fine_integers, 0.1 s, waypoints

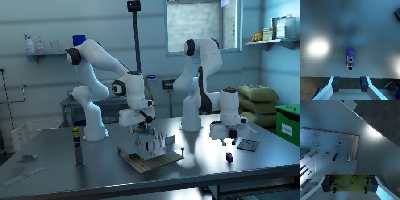R 564 -56 210, 0 0 -100, 54 -84 0, 67. L 603 404 99, 0 0 -100, -3 100 0, 38. Camera 1630 -83 572, -98 9 -20, 10 99 -6
56392,-5586,21035,30116,8899,54,6741,60278,40422,9876,-527,31398,45,3766

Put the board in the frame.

56466,-2403,20210,30335,8296,131,5742,60250,40457,9956,-528,31400,34,3766
